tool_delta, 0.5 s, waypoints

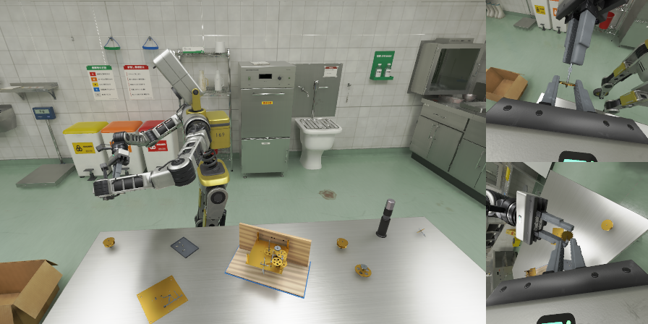R -569 569 996, 9 60 -79, -73 58 36, 14. L -564 595 953, -30 51 81, 95 17 24, 30. Base. Camera 1650, 0 44 90, 100 0 0

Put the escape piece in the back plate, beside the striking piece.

R499502516 L500500500500500500471 B500500500
